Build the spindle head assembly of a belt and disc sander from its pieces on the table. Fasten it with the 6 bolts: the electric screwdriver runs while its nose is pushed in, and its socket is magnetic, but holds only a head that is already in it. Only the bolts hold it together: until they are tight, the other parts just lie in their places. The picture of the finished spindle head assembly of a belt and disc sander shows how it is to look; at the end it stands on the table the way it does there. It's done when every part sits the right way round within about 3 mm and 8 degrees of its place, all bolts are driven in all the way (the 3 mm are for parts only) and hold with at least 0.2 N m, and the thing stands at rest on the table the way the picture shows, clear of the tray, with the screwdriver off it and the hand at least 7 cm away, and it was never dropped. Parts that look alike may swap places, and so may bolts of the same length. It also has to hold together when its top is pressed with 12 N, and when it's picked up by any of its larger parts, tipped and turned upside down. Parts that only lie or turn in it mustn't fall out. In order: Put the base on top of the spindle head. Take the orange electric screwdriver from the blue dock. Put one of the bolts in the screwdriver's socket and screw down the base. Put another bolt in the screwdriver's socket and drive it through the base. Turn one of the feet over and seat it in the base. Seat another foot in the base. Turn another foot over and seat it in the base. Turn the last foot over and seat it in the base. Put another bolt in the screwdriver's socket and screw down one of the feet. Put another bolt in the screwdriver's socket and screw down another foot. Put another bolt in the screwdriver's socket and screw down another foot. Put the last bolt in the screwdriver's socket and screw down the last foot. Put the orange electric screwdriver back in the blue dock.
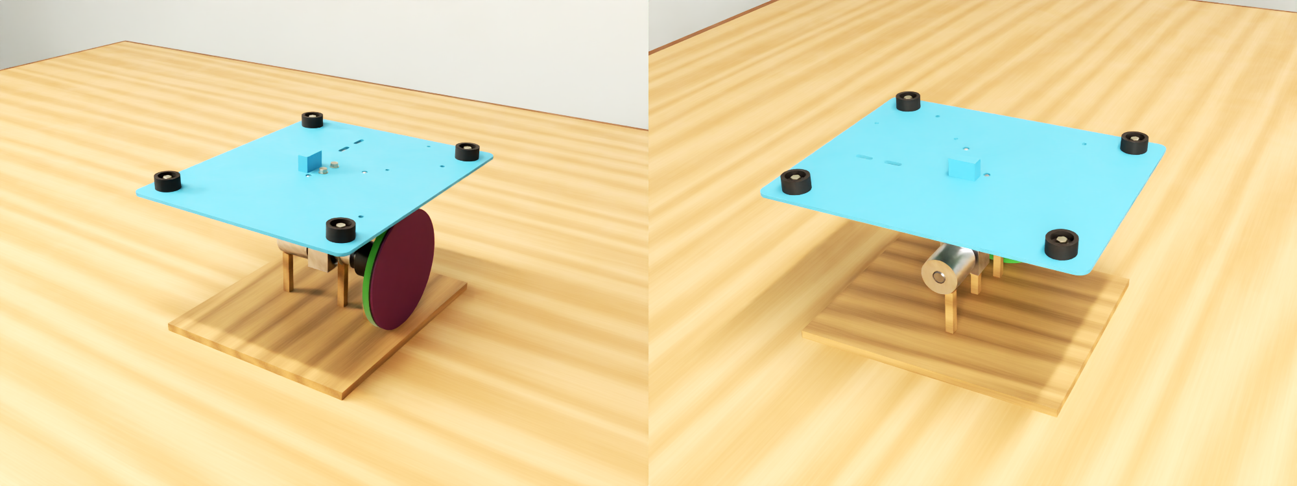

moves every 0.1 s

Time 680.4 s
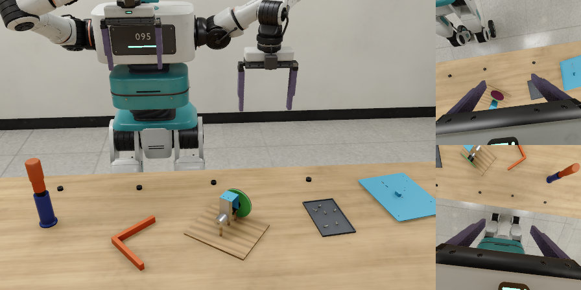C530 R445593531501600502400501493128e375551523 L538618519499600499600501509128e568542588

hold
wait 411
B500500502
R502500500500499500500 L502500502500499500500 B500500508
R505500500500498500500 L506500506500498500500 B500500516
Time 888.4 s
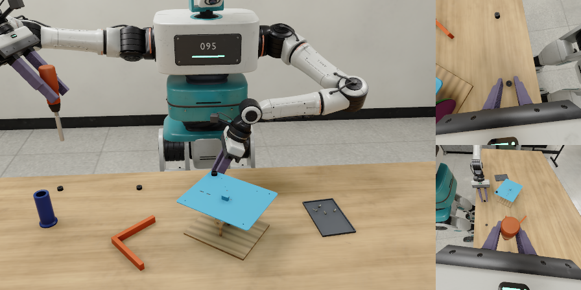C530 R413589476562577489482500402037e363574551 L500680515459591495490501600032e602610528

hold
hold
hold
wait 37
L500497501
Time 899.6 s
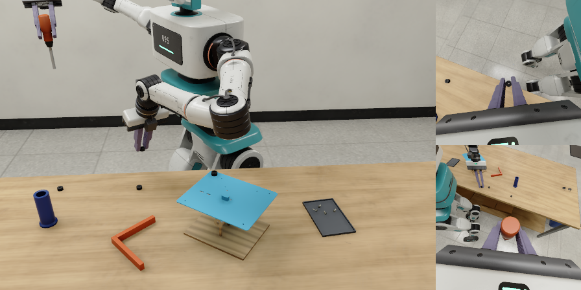C530 R353589609520578440405500469037e396573690 L443659532476591534583501556017e512595459

L531488459500500499500
L531487460
L531486461
L531486460
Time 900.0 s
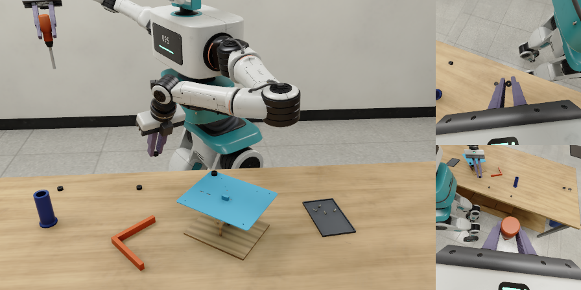C530 R353589609520578440405500469037e396573690 L456653517476591534583501556017e541589462

L531487459
L532488459500499499500
L532489459
L532490458e533497523
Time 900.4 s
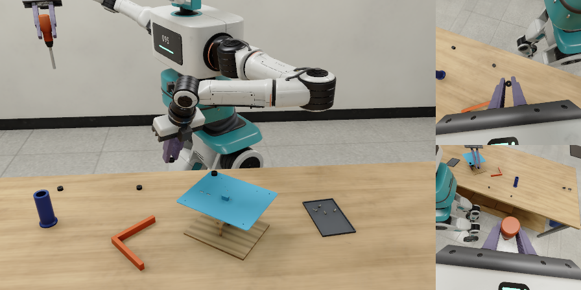C530 R353589609520578440405500469037e396573690 L471647496476591534582501557017e562585473

L532491457
L533494459
L534497460e518499517
L534500460
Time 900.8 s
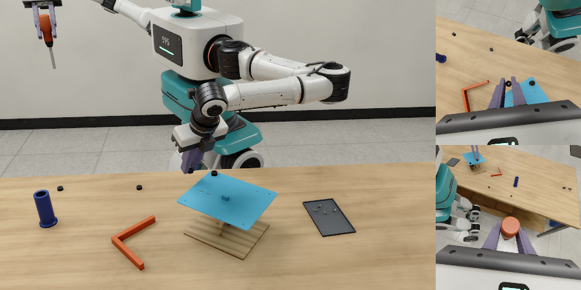C530 R353590609520578440405500469037e395574689 L484645480476591534582501557017e573584482

L534501459
L533501459
L533502458e503502503
Re501497502 L533502457
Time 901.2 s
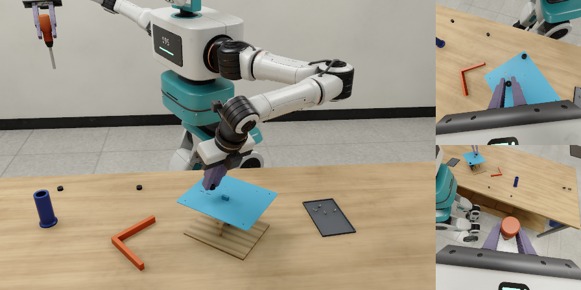C530 R353589609520578440405500469037e395574689 L499645462476591534582500557017e576584486

L533501456e497501497
Re501499501 L532501457499499499500
L529502460e492505491
Re501497501 L524505466
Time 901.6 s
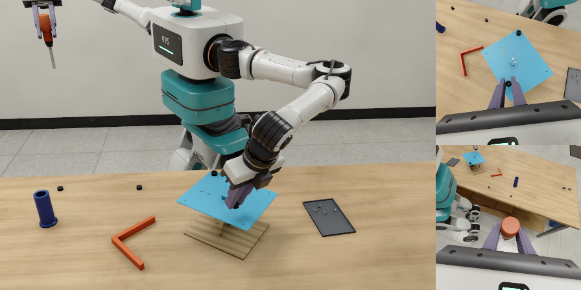C530 R353589609520578440405500469037e395574689 L513645444475591534582501557017e574583483

L518510475e492504491
L510512486
L503514496
L500508500
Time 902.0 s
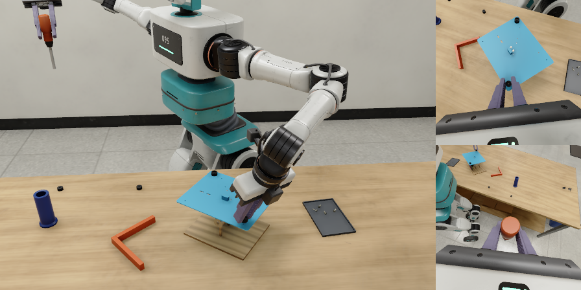C530 R353590609520578440405500469037e395574690 L519650437476591534582500557017e571584480

hold
L500501500
hold
hold
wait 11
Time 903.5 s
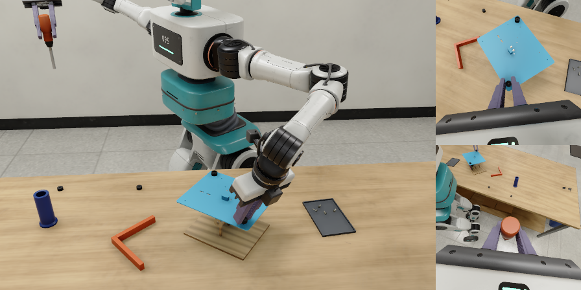C530 R353589609520578440405500469037e395574690 L518651437476591533582500557017e571584481

L500503500
L500505500
L500505499
L500504499
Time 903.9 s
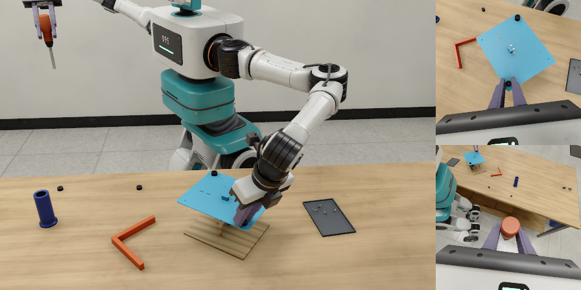C530 R353589609520578440405500469037e395574690 L518652437476591534582500557017e571584480

hold
L500501500500500500515
L500501500500500500511
hold
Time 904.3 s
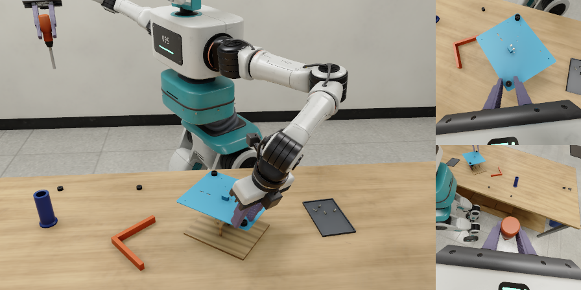C530 R353590609520578440405500469037e395574690 L518653437476591533582500557032e571584480

hold
hold
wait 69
L500499500
L500493500
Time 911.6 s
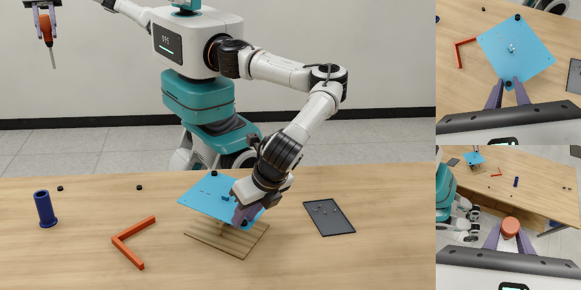C530 R353589609520578440405500469037e395574690 L518652437476591533582500557028e571584480

L497486501500500500504
L491480508499499499500
L483477517499497497500
L474479526498496496500
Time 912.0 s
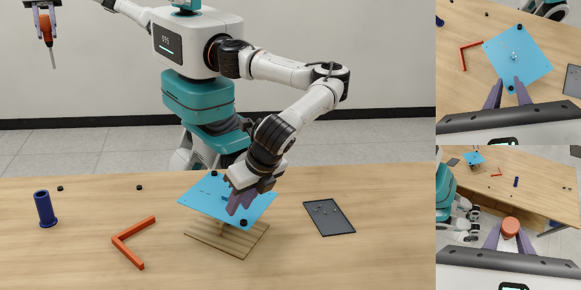C530 R353589609520578440405500469037e395574690 L515646439477592532581500559032e572584482

L467484532497495495500e504501504
L466488534497494495500
L465490533497495495500
L464493533497495495500
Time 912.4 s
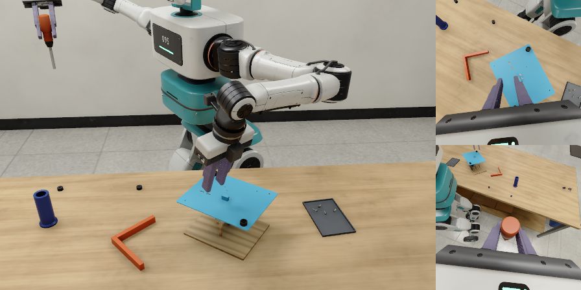C530 R353589609520578440405500469037e395574690 L499638455483596525575496566032e572584482

L463495535497494496500
L462498536497494496500
L460500535497494496500
L460501535497494496500
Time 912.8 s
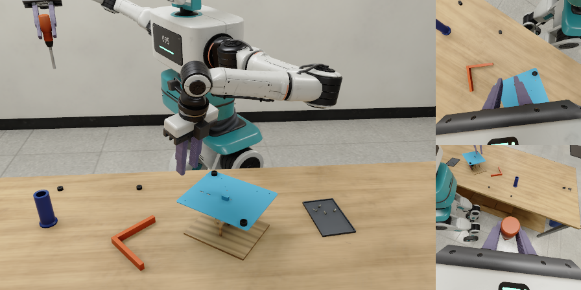C530 R353589609520578440405500469037e395574690 L484637468488598518570495571032e563584474

L461502534497494496500
L464503533497494496500e453503475
L465507532496494496500
L466515533496494496500e446503482
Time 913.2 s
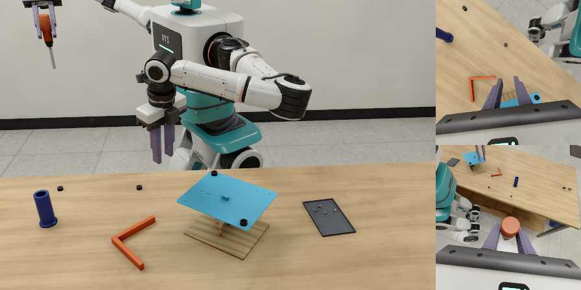C530 R353589609520578440405500469037e396573690 L465639485495599510562495578032e542586462

Re500501499 L468522533496493496500
L471527529495493496500e446508492
Re499502499 L475531525495494496500
L478536523496494497500e454511501
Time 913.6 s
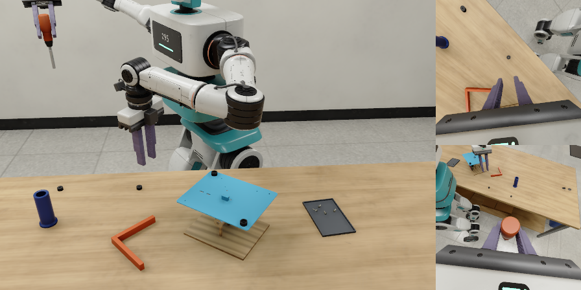C530 R353589609520578440405500469037e396573690 L453648497501600504554497584032e517591458

L480542521496494497500
L480539519496494498500
L484535518496495498500
L489524512
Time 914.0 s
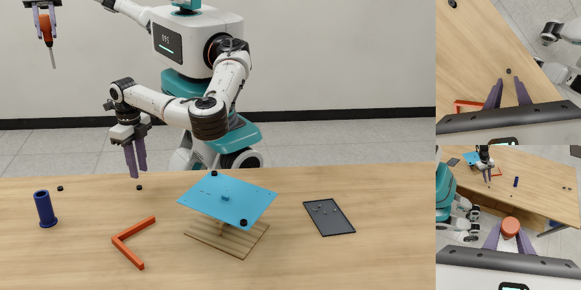C530 R353589609520578440405500469037e396573690 L445666506506600497546499589032e498599462

L493513507499499500500
hold
L500501501
hold
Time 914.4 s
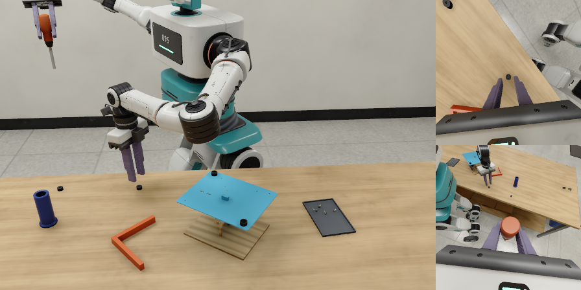C530 R353589609520578440405500469037e396573690 L442671509507600495545501589032e495601463

hold
hold
hold
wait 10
L499505500
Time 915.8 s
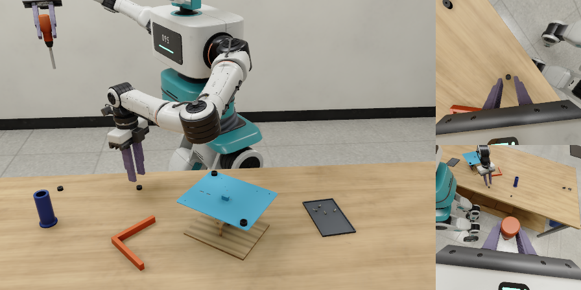C530 R353589609520578440405500469037e396573690 L442671509507600496545501589032e495601463

L499512500
L499516500
L499517499
L500515499
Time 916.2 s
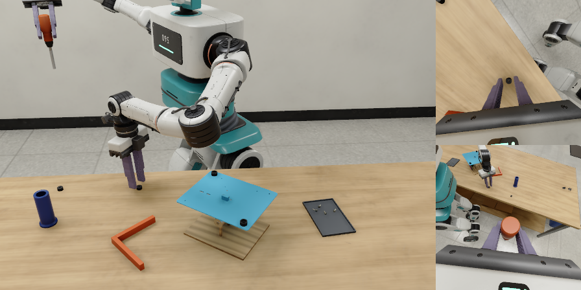C530 R353589609520578440405500469037e396573690 L442678509507600496545501589032e495604463

L500511499
L500507500
hold
hold
L500499499500500500468
